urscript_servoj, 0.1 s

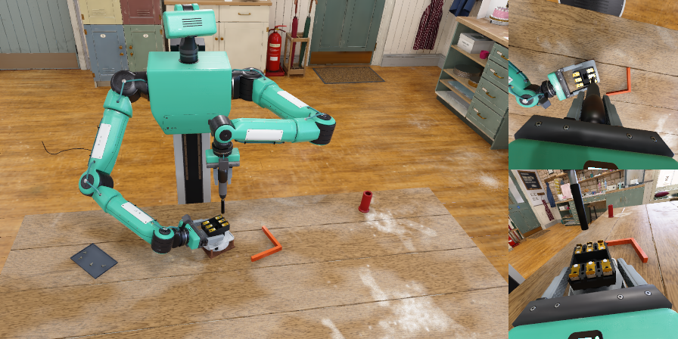R joints 43 20 -62 74 -58 71 -91, 524 54 84, -43 87 -26, 90 44 0, 90. L joints 87 32 -79 113 -89 100 -99, 503 90 297, -1 1 -100, 0 100 1, 34. Torso joints 663. Base. Camera 1636 -33 1166, -80 16 -58, 16 99 5
servoj([0.7483, 0.3566, -1.0756, 1.2922, -1.0113, 1.2389, -1.5829]) # right
rq_move(46) # right
servoj([1.5133, 0.5547, -1.3830, 1.9675, -1.5558, 1.7428, -1.7325]) # left
rq_move(176) # left
set_torso([0.663])
set_base([0.000, 0.000, 0.0000])

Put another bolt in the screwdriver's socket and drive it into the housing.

servoj([0.7595, 0.3867, -1.0591, 1.2880, -0.9920, 1.2746, -1.5905]) # right
servoj([1.5145, 0.5540, -1.3824, 1.9678, -1.5552, 1.7438, -1.7314]) # left
rq_move(197) # left
set_base([0.000, 0.000, -0.0003])
